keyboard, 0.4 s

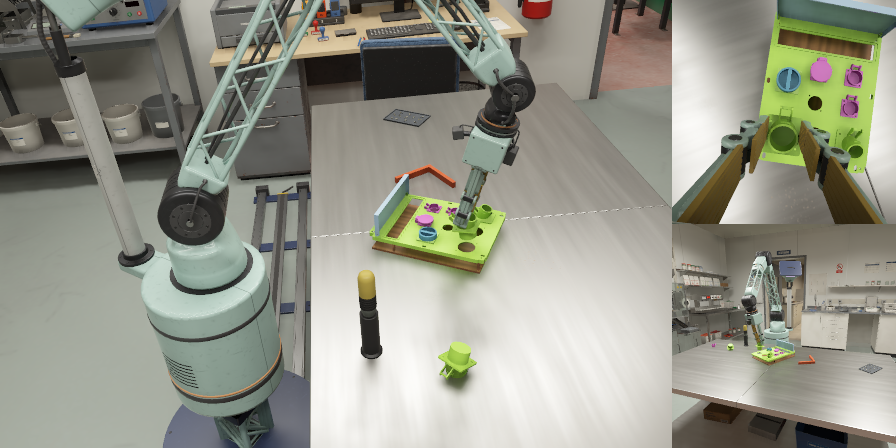R 242 806 1177, -21 97 12, 44 -2 90, 45. Base. Camera 1708, -5 57 82, 100 9 0

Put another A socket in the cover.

> d1 f20 s5 e1 x9
